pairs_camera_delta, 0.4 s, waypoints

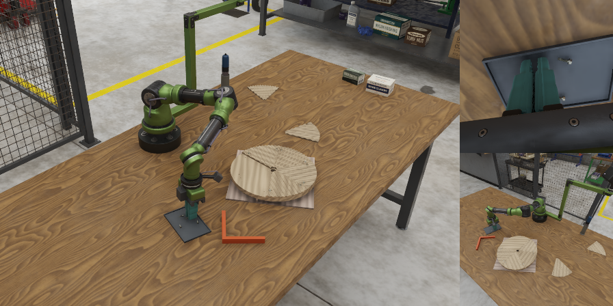R -125 199 1579, -5 84 55, 52 49 -70, 7. Camera 1079, 2 -82 -57

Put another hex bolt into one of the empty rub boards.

position x=+36 y=-38 z=+8 rotation rx=-1.5 ry=-0.5 rz=-4.4 grip=-1
